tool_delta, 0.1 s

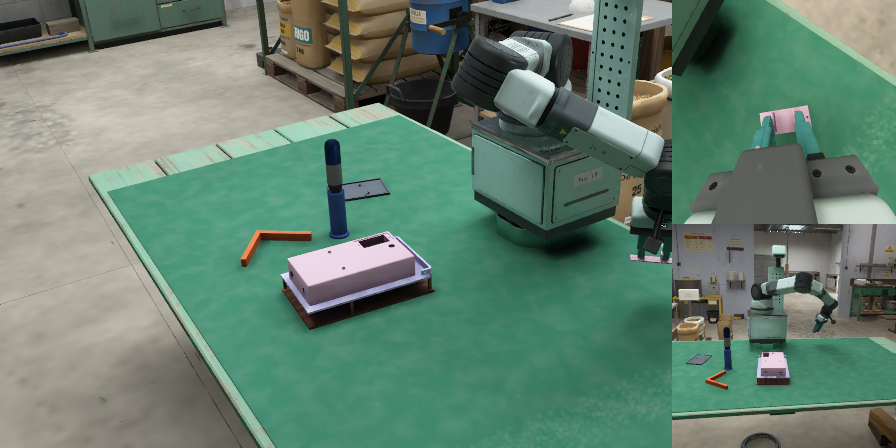R 520 735 1219, 12 90 41, 95 1 -30, 31. Camera 854, -4 46 89, 100 8 0

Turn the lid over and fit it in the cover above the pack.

R477455484492481520493
